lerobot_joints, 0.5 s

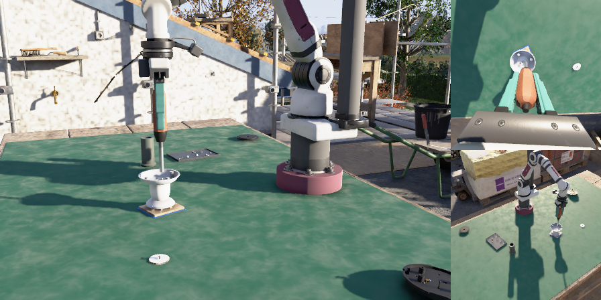R joints -7 22 97 -21 71 -3, 401 47 204, 1 -1 -100, 16 99 -1, 29. Camera 615 1044 391, -33 -91 -24, -94 34 -1
{"j1.pos": -7.3, "j2.pos": 22.3, "j3.pos": 96.6, "j4.pos": -20.8, "j5.pos": 71.1, "j6.pos": -2.7, "grip.pos": 36}

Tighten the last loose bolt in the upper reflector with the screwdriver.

{"j1.pos": -6.6, "j2.pos": 22.2, "j3.pos": 97.1, "j4.pos": -19.8, "j5.pos": 70.4, "j6.pos": -3.2, "grip.pos": 0}
